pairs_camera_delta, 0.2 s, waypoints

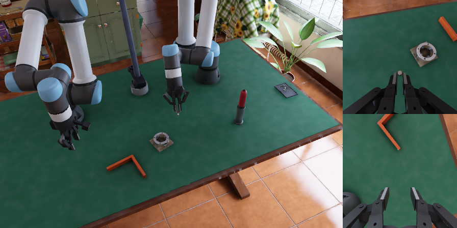R -399 110 1133, 4 71 70, -13 70 -70, 46. L 30 -34 1362, 13 96 26, -98 16 -10, 11. Camera 1825, -4 -71 -71

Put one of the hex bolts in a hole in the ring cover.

R: position x=+0 y=+0 z=+0 rotation rx=+0.1 ry=+0.1 rz=-0.1 | L: position x=-40 y=+28 z=-18 rotation rx=-5.6 ry=+4.4 rz=+4.3 grip=-4
